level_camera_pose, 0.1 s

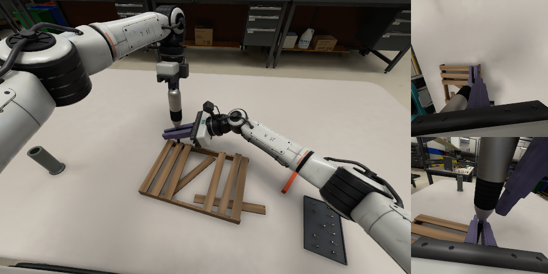R -137 438 407, -91 38 15, 16 1 99, 10. L -103 367 439, -5 97 -25, 17 26 95, 0. Base. Head 6 48. Camera 508, 0 74 67, 100 0 0
R466610352409538515516501599010 L474592360495597475517526595000 B500500500 E500500

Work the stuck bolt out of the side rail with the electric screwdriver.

R466609352409538515516500599001
